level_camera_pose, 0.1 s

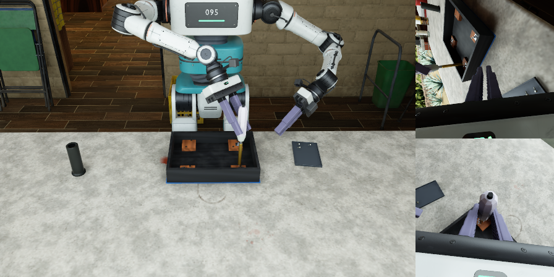R 111 599 950, 43 77 -47, -74 0 -68, 28. L 265 700 1099, -67 62 -40, 41 76 50, 9. Base. Camera 781, 0 56 83, 100 0 0
R528650488543577453426500432028 L566675525433562460541576550009 B500500500

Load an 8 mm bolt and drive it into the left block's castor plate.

R528649488543577453426500432000 L568675525435566462553575540009
